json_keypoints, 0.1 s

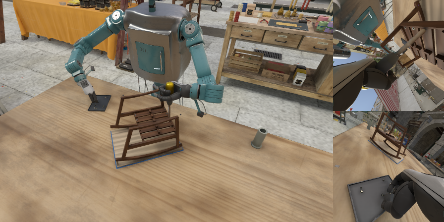R 506 -160 17, -12 14 -98, 54 84 5, 1, tips 17 35 106, 19 58 108, 6 44 74. L 574 286 253, 77 -64 -5, 64 77 1, 0, tips 36 -63 103, 20 -36 70, 5 -35 69. Base. Camera 1086 590 678, -68 -34 -65, -46 89 1
{"right": {"points": [520.8, -177.1, 134.5, 500.6, -169.1, 16.0, 511.8, -151.8, 17.0], "thumb": [17.5, 35.4, 106.0], "index": [18.7, 58.3, 107.6], "middle": [6.2, 43.7, 74.4]}, "left": {"points": [482.2, 362.8, 259.2, 580.5, 293.4, 253.2, 567.6, 278.1, 253.0], "thumb": [35.6, -62.8, 103.0], "index": [19.8, -35.7, 69.9], "middle": [5.4, -35.1, 68.8]}, "base": [0.0, 0.0, 0.000]}

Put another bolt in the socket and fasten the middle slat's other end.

{"right": {"points": [520.8, -177.0, 129.5, 500.6, -169.2, 11.0, 511.8, -151.8, 12.0], "thumb": [17.6, 35.5, 106.0], "index": [18.6, 58.2, 107.6], "middle": [6.2, 43.1, 74.0]}, "left": {"points": [482.3, 363.0, 254.7, 580.5, 293.5, 249.3, 567.6, 278.2, 249.1], "thumb": [34.4, -64.5, 102.5], "index": [22.0, -45.7, 54.9], "middle": [6.4, -47.0, 58.2]}}
